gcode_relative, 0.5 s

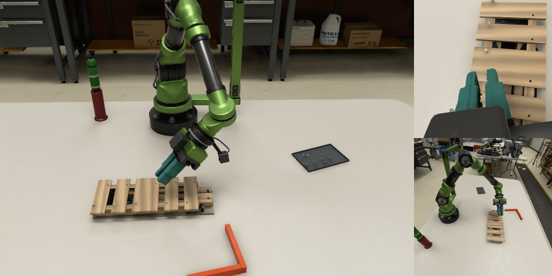R 438 -1 116, 21 -67 -71, -95 -30 0, 11. Camera 1177 86 723, -83 2 -56, 3 100 0

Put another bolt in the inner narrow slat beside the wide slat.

G91 G1 X-21.1 Y62.1 Z6.4 A5.7 B2.0 C34.5 S11.2
